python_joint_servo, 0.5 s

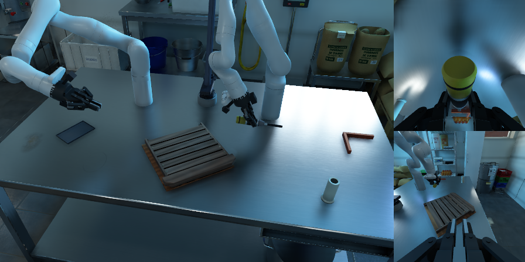R joints -58 56 -50 81 -25 81 115, 520 -342 274, 0 93 -38, 100 0 0, 11. L joints 77 31 44 128 1 48 -130, 277 243 113, -4 47 -88, -100 -9 0, 31. Camera 1415 219 914, -78 -15 -61, -19 98 0
right.servo_j([-1.012, 0.977, -0.867, 1.412, -0.432, 1.420, 2.003])
right.gripper.move(0.011)
left.servo_j([1.352, 0.540, 0.768, 2.232, 0.016, 0.833, -2.268])
left.gripper.move(0.031)

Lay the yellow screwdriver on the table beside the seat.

left.servo_j([1.307, 0.828, 0.661, 2.267, -0.073, 0.638, -2.288])
left.gripper.move(0.000)
